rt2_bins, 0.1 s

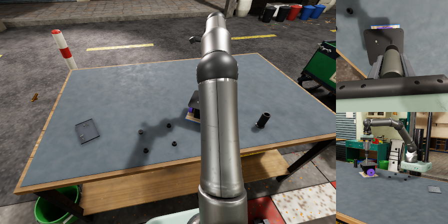R 661 -177 269, 1 0 -100, 87 -50 1, 36. Base. Camera 11 136 694, 69 -13 -71, -18 -98 0

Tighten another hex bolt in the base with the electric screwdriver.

0 128 128 128 128 128 128 254 128 128 128
